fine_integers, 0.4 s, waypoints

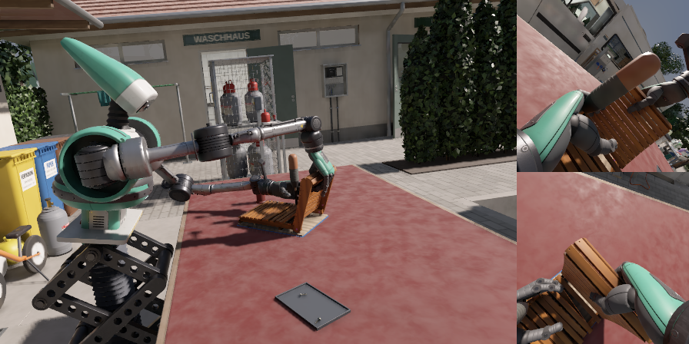R 678 -19 143, -39 31 -87, 78 -39 -49, 0, tips 29 40 123, 21 50 124, 5 47 124, -11 43 119, -27 84 110. L 642 70 102, 12 -99 -8, -99 -12 1, 62, tips 15 -8 125, 21 -85 125, 4 -85 125, -13 -86 121, -28 -88 110. Base. Camera 359 -1144 481, 12 97 -22, 99 -14 -9
67761,-1914,14323,-22642,-13653,2386,0,2926,3952,12297,2063,5011,12417,468,4672,12429,-1129,4263,11893,-2734,8410,10983,64180,6957,10155,13665,-12019,12516,6181,1547,-827,12452,2072,-8479,12514,382,-8536,12530,-1252,-8579,12147,-2779,-8750,10958,0,0,0

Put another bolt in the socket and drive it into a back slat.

67809,-1864,14283,-22651,-13608,2354,0,2319,8067,9861,1940,2941,11326,516,3626,11809,-1135,4300,11895,-2766,8471,10973,64195,6924,10134,13682,-12021,12511,6210,1550,-811,12450,2069,-8497,12514,385,-8554,12533,-1248,-8512,12145,-2783,-8743,10960,-13,-1,0
